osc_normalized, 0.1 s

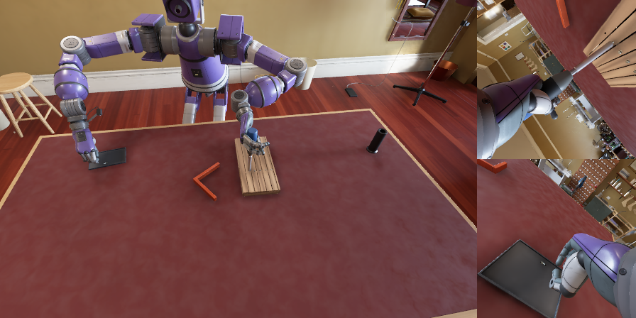R 577 -322 28, 0 -1 -100, 90 45 0, 2, tips 17 34 106, 18 60 108, 7 43 74, -10 40 66. L 580 374 192, 50 86 -11, -85 51 16, 0, tips 19 -68 114, 22 -74 125, 5 -42 121, -13 -61 121. Base. Camera 1212 335 789, -68 -6 -73, -11 99 2

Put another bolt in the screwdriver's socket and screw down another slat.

[0.000, 0.000, 0.000, 0.000, 0.000, 0.000, 0.96, 0.000, 0.000, 0.000, 0.000, 0.000, 0.000, 0.000, 0.000, 0.000, 0.000, 0.000, 0.000, -0.001, 0.000, -0.010, 0.000, 0.000, 0.000, 1.00, 0.000, 0.000, 0.000, 0.000, 0.000, 0.000, 0.000, 0.000, 0.000, 0.000, 0.000, 0.000, 0.000, 0.000, 0.000]
